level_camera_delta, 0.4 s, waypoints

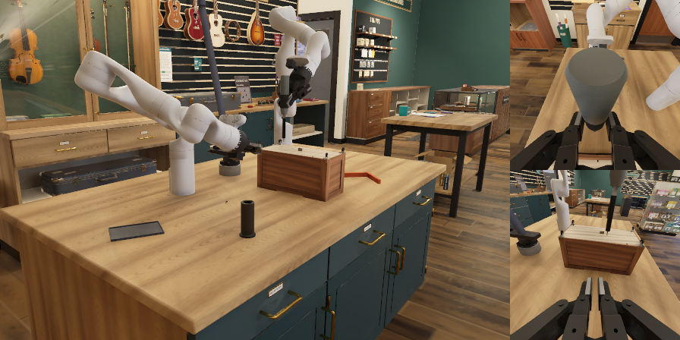R 0 258 1310, 51 38 77, 85 -8 -53, 8. L 111 104 1431, -45 64 -62, -81 0 59, 30. Camera 464, 0 24 97, 100 -1 0

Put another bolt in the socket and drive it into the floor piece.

R476533514466493513501 L532532555501506500470
